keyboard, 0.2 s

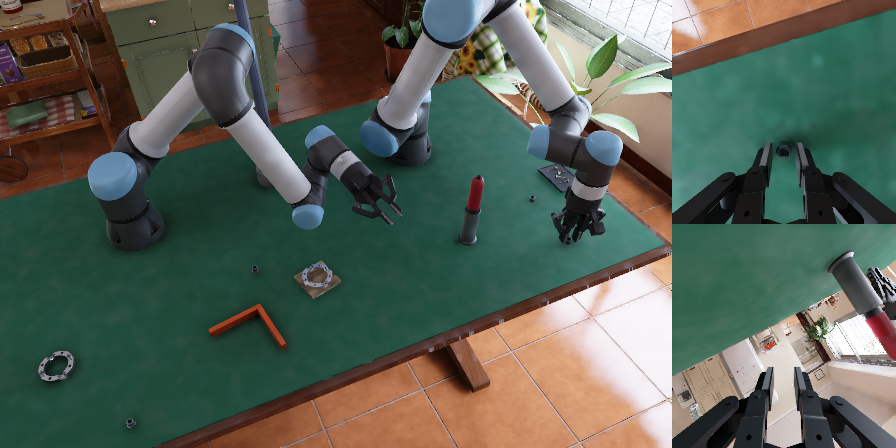R 99 942 979, 63 31 -71, 75 -49 45, 22. L 566 1031 975, 0 100 0, -99 0 -13, 26. Camera 1825, -3 71 71, 100 4 0

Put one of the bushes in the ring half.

L> x16
